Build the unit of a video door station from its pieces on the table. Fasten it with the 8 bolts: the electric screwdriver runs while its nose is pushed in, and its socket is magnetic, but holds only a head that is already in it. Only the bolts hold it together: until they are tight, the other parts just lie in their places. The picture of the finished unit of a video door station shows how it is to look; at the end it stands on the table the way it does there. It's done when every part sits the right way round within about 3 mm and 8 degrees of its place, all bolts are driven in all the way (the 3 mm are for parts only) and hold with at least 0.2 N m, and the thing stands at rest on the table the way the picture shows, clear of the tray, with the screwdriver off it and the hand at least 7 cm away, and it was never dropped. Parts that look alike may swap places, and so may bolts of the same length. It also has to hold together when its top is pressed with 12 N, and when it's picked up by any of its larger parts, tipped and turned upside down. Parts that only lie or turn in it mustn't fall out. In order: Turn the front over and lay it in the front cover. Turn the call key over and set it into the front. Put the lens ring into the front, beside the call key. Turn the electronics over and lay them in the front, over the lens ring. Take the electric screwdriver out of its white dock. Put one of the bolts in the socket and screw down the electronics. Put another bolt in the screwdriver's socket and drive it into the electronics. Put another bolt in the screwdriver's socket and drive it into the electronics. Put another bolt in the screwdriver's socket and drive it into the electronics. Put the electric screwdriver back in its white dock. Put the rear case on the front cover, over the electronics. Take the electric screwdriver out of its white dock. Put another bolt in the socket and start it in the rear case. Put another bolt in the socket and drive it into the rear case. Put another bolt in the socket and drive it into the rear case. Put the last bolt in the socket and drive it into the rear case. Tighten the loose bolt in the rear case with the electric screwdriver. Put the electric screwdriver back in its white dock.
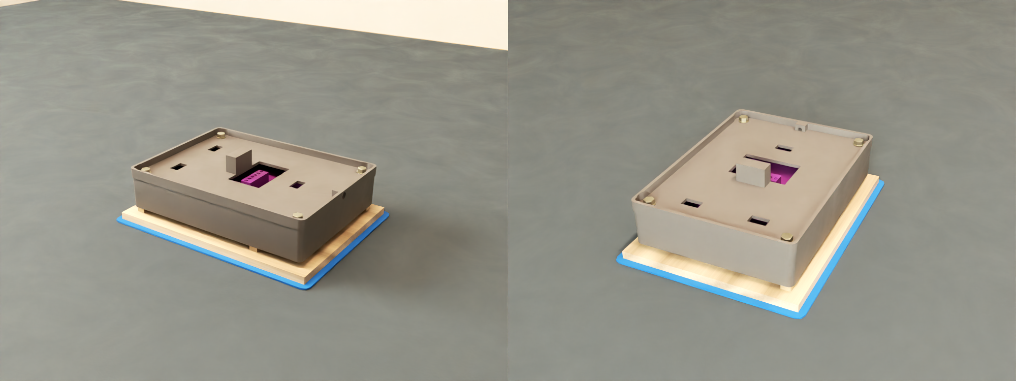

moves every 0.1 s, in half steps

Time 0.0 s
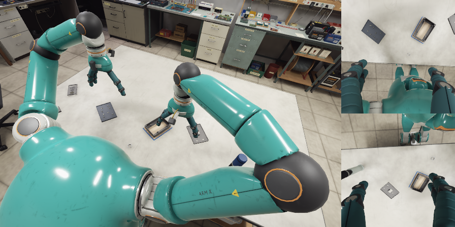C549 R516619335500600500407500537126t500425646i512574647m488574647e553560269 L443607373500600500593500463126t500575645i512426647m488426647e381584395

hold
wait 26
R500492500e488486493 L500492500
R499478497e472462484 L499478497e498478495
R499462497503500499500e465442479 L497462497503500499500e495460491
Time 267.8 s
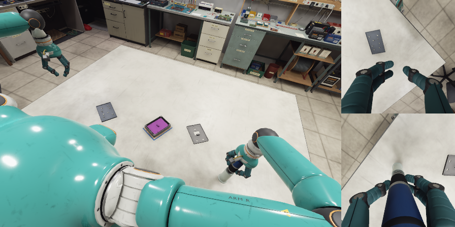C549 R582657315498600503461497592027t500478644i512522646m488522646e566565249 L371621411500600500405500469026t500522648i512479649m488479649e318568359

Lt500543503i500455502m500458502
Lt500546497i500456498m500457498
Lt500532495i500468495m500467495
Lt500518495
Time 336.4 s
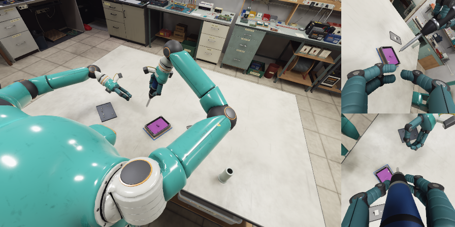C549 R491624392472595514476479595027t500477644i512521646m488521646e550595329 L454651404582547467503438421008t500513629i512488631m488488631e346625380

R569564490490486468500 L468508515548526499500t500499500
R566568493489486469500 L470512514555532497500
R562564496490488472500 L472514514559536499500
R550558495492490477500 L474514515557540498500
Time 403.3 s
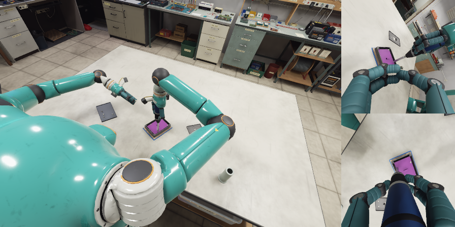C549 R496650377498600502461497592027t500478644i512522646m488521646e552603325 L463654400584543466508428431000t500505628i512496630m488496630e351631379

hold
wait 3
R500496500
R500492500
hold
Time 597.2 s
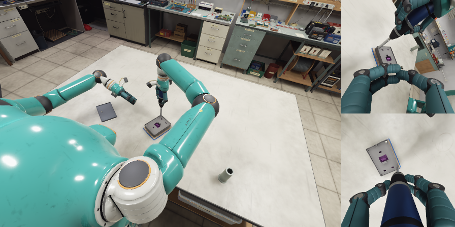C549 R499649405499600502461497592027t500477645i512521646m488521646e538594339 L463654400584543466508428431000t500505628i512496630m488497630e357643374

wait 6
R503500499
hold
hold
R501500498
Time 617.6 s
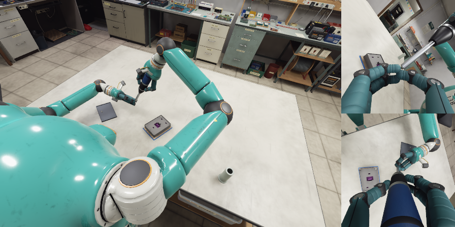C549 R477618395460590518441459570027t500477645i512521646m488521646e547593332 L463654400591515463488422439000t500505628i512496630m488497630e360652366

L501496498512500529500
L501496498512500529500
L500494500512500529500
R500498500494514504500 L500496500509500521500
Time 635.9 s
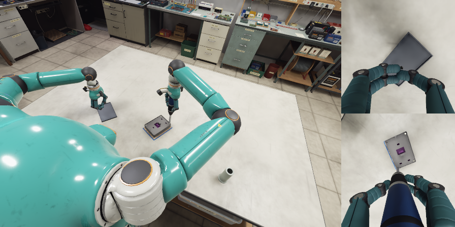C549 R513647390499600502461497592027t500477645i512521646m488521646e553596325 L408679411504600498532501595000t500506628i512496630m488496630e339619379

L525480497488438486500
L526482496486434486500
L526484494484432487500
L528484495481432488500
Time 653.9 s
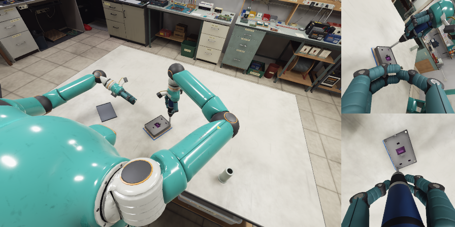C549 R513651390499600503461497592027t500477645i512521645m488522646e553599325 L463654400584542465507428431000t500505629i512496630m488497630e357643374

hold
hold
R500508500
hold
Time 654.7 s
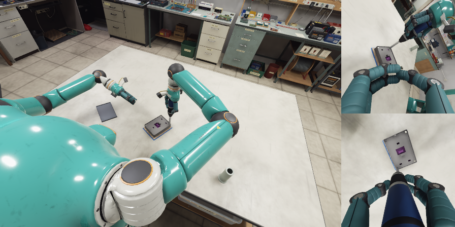C549 R513651390499600503461497592027t500477645i512521645m488521646e553599325 L463654400584542465507428431000t500505629i512496630m488497630e357643374

R499488497
R494472500501496503500
R486454503503494508500
R472434504507488514500
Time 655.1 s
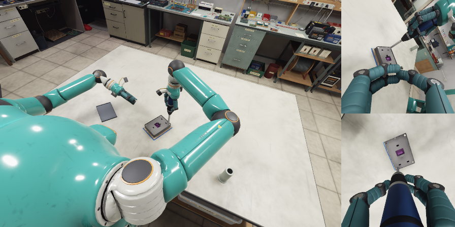C549 R511645390497600504458495591027t500477645i512521646m488521646e553597325 L463654400584542465507428431000t500505629i512496630m488497630e357643374

R461430505509484519500
R451430508512480522500
R442432508514476528500
R440436509516476528500
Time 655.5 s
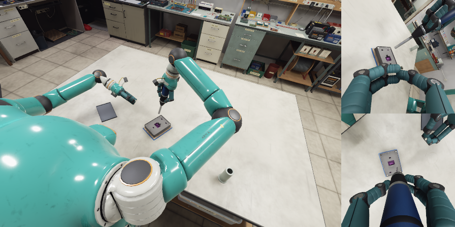C549 R500630392479597511447479583027t500477645i512521646m488521646e553594325 L463654400584542465507428431000t500505629i512496630m488497630e357643374

R442440510518478525500e495494507
R445450512515480521500
R449460513511486515500
R456474512507492509500
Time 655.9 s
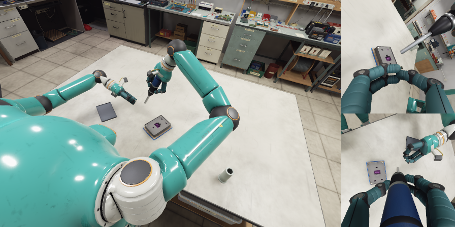C549 R488619394462591517441462571027t500477645i512521645m488521646e551593328 L463654400584542465507428431000t500505629i512496630m488497630e357643374

R463484511504496506500
R473492508501498503500
R484496506
R491498505
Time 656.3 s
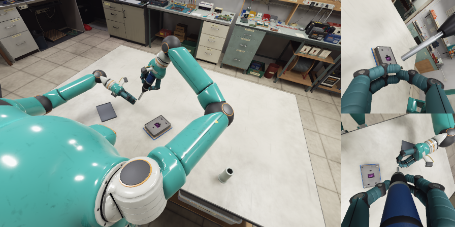C549 R482617396459590517440460569027t500477645i512521645m488521646e548593331 L463654400584542465507428431000t500505629i512496630m488497630e357643374

hold
R500498500
hold
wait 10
R498498499 L500500500499500497500
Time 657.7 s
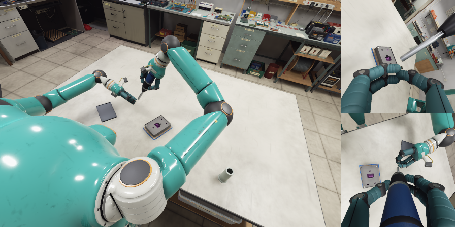C549 R481617397459590518441459569027t500477645i512521645m488521646e547593331 L463654400584542465507428431000t500505629i512496630m488497630e357643374

R494498498 L500502500494500489500
R491498496m500475490 L498504499490500478500
R488498493 L497504501489498469500
R486496492 L500504500488498467500
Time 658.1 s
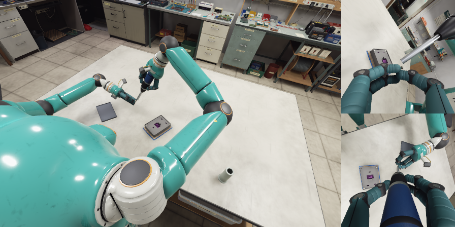C549 R479617396459590518441459570027t500477645i512521645m488521646e547593332 L463654400589527463497424435000t500505629i512496630m488497630e358648369

R488496493 L500504500488500471500
R492496494 L500502500490500476500
L500500500495500487500
R498498499
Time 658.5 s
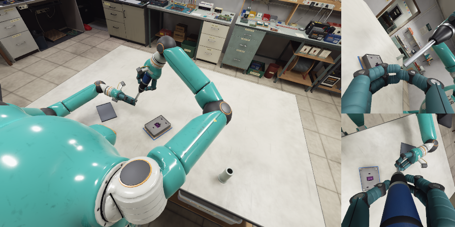C549 R477617395459590518441459569027t500477645i512521645m488521646e546593332 L463654400592509462483421441000t500505629i512496630m488497630e362654364

hold
L500500500
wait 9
R500500500
R502502501
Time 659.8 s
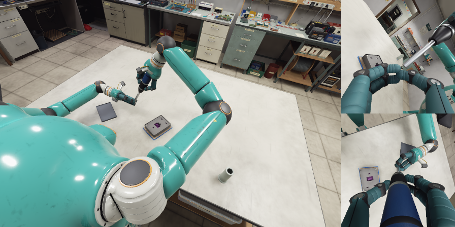C549 R477617395459590518441459569027t500477645i512521645m488521646e546593332 L463654400592509462483421441000t500505629i512496630m488497630e362654364

R502504501
R500502500 L500498500501500503500
L500498500505500513500
L500496500510500524500
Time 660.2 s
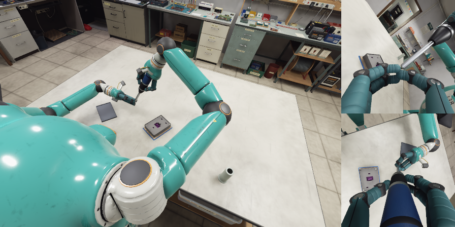C549 R477618395459590518441459569027t500477645i512521645m488521646e546594332 L463654400592514462487422439000t500505629i512496630m488497630e361653365

L501496498513500527500
L501496498513500527500
L501496498512500529500
R500500500497506501500 L502494501511500526500
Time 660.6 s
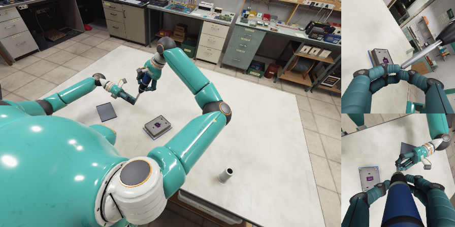C549 R477618395460590518440460569027t500477645i512521646m488521646e546594332 L463654400587536465503426433000t500505628i512496630m488497630e357645371

R501500498487532505500 L502496501506500516500
R501500498476556510500e506492496
R501500498471566512500
R501498498470568514500
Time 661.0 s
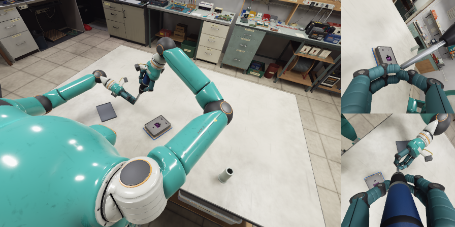C549 R478618395461590518471469591027t500477645i512521645m488521646e547592332 L463654400584543466508428431000t500504628i512496630m488497630e357643374

R498498499470568514500
R498500499471568512500
R498500499471566512500
R500498500474560511500
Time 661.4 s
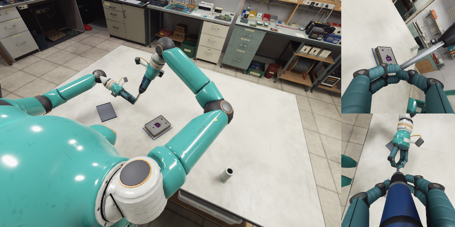C549 R477619395461590518522490597027t500477645i512521645m488521646e547592332 L463654400584543466508429431000t500504628i512496630m488497630e357643374

R500498500484536506500 Li500504498m500503498
R500498500497506501500
R500498500513470495500
R500500500525442491500e501500498
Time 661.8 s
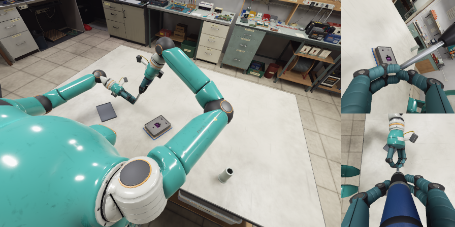C549 R478619395462590518529493596027t500477645i512521645m488521646e547592332 L463654400584542466508428431000t500504628i512496630m488497630e357643374

R500500500529430488500
R500500500527436487500 L501500498
R500500500518462494500 Lt500498499i500503499m500502499
R501498498507486499500 Lt500499499i500502499
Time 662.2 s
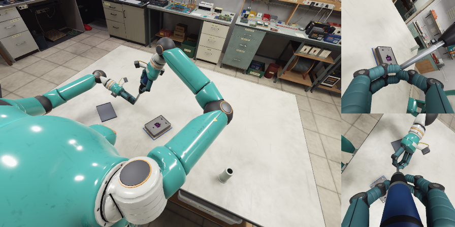C549 R477619395460590518486474596027t500477645i512521646m488521646e547592332 L463654400584542466508428431000t500504629i512496630m488497630e357643374

R501496498
R501494498
hold
hold
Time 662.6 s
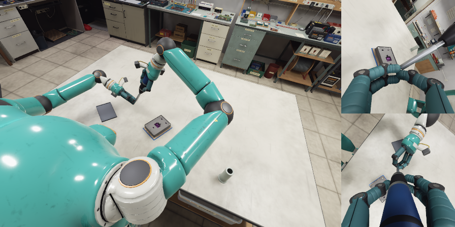C549 R478618395460590518485474595027t500477645i512521646m488521646e547592331 L463654400584542466508429431000t500505629i512496630m488497630e357643374

hold
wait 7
R501496498
R503494499
hold
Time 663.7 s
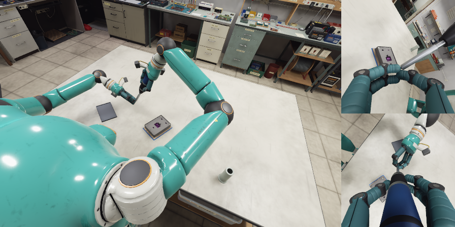C549 R478618395460590518485474595027t500477645i512521646m488521646e547592331 L463654400584542466508429431000t500505629i512496630m488497630e357643374

R500494500
Lt500497499i500503499
Lt500497498
Lt500496498m500503499
hold
Lt500497498
Lm500502499
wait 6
Lt500498499i500501499m500501499
Lt500502500i500497500m500497500
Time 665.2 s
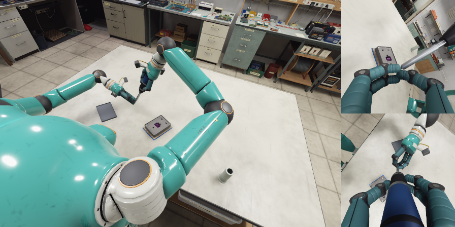C549 R478618395460590518485474595027t500477645i512521646m488521646e547592331 L463654400584543466508429431000t500505629i512496630m488497630e357643374

Lt500506500i500493500m500492500
Lt500508500i500492500m500491500
hold
hold
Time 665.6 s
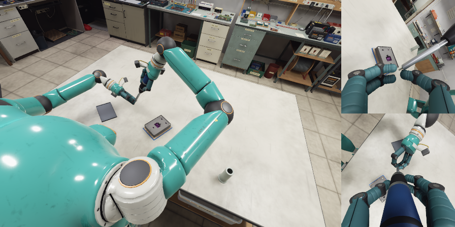C549 R478618395460590518485474595027t500477645i512521645m488521646e547592331 L463654400584543466508428431008t500513629i512489630m488488630e357643374

hold
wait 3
R503496499 L496498500
R508494497 L490494504
R515496489499500497500 L477490508502502501500
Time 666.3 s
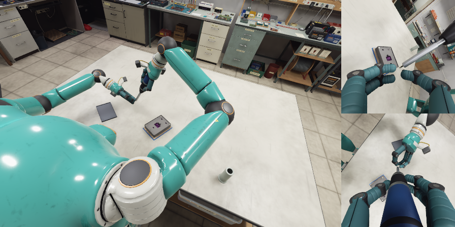C549 R479617394460590518485474595027t500477645i512521645m488521646e548592331 L461653400584543466508429430009t500514629i512488630m488488630e356642374

R519502480497498492500 L465484511504502502500
R524514469497494486500 L449476513512506503500
R527528455496490479500 L433470515526512506500e455458509
R529544447492488473500 L420466514539520510500
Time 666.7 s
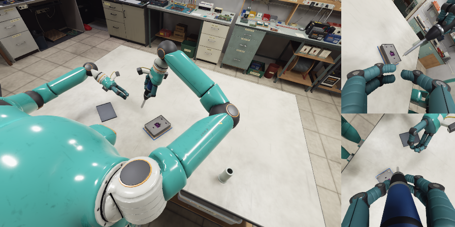C549 R485622386471595514477479595027t500477645i512521645m488521646e551591328 L449648404580550467506439421009t500514629i512488630m488488630e349637374

R527558442490486468500 L411464510551528513500
R524564443490486468500 L408464507556536517500
R521562446491486470500 L406464508555540519500
R517554455491488475500 L405464510553542518500
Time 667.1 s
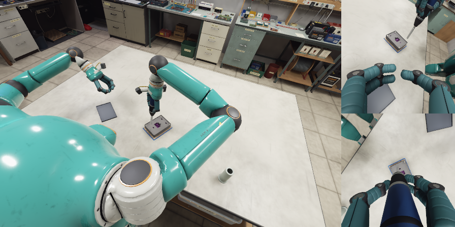C549 R490637374493600505464493593027t500477645i512521646m488521646e552593326 L428641406564572473486476404009t500514629i512488630m488488630e338623376

R510548465492492482500 L403466509550546521500
R504540480496496490500 L403466509547550522500
R501530492 L404466507545552523500
R501522498498500499500 L404466506542554524500
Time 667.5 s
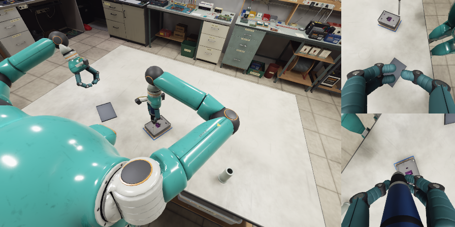C549 R492645370499600502461498592027t500477645i512521646m488521646e552596326 L406634408542589482453505412009t500514629i512488630m488488630e329610374

R500514500 L406464506539556527500e465428485
R500506500e500498500 L404464507533558529500e465414479
L406464508529558529500e466408473
L411466506525556528500
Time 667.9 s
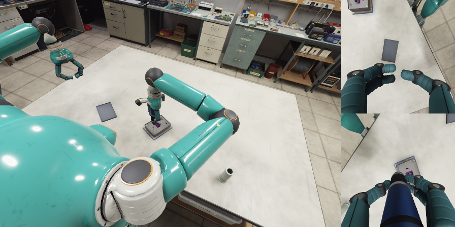C549 R492647370499600502461498592027t500477645i512521646m488521646e552597326 L385626410517598492419509443009t500514629i512488630m488488630e321593369

L420474504519552527500e477430467
L435474505514542523500
L453482504510530517500
L473498502504516510500
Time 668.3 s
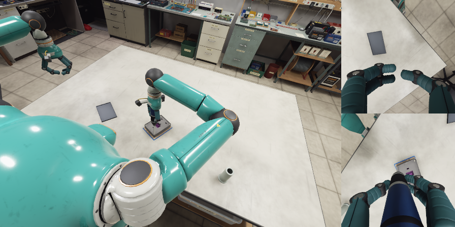C549 R492647370499600502461498592027t500477645i512521646m488521646e552596325 L372622410501600499405500468009t500514629i512488630m488488630e317581363

L488494502502506505500
hold
hold
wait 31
R500498500
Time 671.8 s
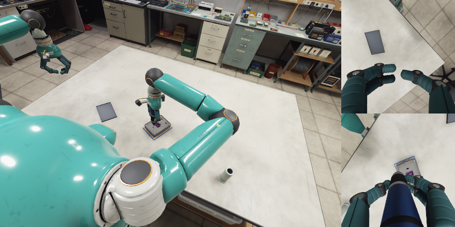C549 R492647370499600502461498592027t500477645i512521646m488521646e552596326 L371621411499600500405499469009t500514629i512488630m488488630e317581363

R500500500
hold
hold
hold
hold
Rt500531485
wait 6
R499498502
R499500502
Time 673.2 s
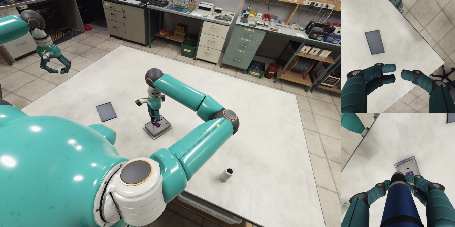C549 R492647370499600502461498592027t500477645i512521646m488522646e552597326 L371621411499600500405499469009t500514629i512488630m488488630e317581363

hold
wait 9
R500498500
R500502500
R500504500
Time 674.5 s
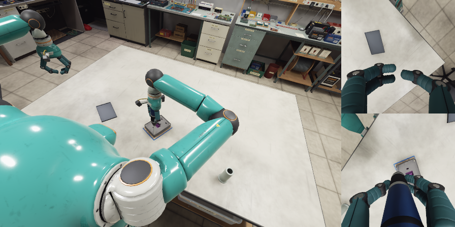C549 R492648371499600502461498592027t500477645i512521646m488522646e552597326 L371621411499600500405499469009t500514629i512488630m488488630e317581363

hold
hold
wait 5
R500504500i500477491
R500510500
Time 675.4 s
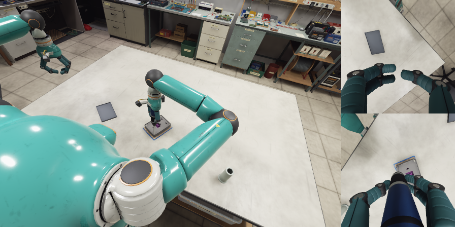C549 R492649371499600502461498592027t500477645i512521646m488522646e552598326 L371621411499600500405499469009t500514629i512488630m488488630e317581363

R498514499
R500516500
hold
R501510498
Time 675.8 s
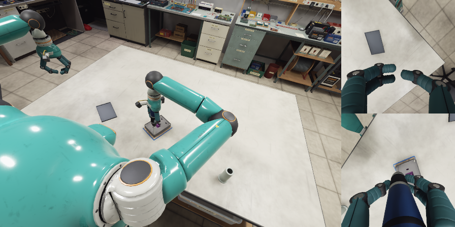C549 R491650371499600502461498592027t500478644i512521646m488522646e552598326 L371621410499600500405499469009t500514629i512488630m488488630e317581363

Rt500530486 L502500501
hold
Re502516501
hold
